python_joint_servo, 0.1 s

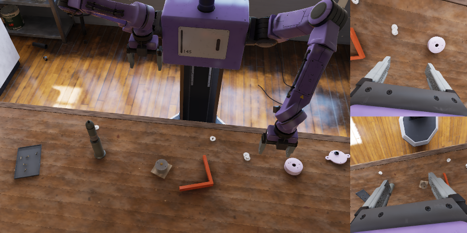R joints 154 63 65 134 92 119 -154, 300 -198 1098, 0 0 -100, 0 100 0, 94. L joints 146 31 14 102 -24 -65 40, 505 298 927, -1 0 -100, 0 100 0, 86. Torso joints 700. Base. Camera 1173 28 1923, -61 -8 -79, -13 99 0
right.servo_j([2.693, 1.102, 1.132, 2.334, 1.609, 2.073, -2.681])
right.gripper.move(0.094)
left.servo_j([2.553, 0.545, 0.248, 1.781, -0.427, -1.131, 0.694])
left.gripper.move(0.086)
torso.move(0.700)
base.move(0.000, 0.000, 0.000)

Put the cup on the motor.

right.servo_j([2.692, 1.102, 1.131, 2.335, 1.609, 2.071, -2.679])
left.servo_j([2.482, 0.629, 0.181, 1.779, -0.554, -1.025, 0.621])
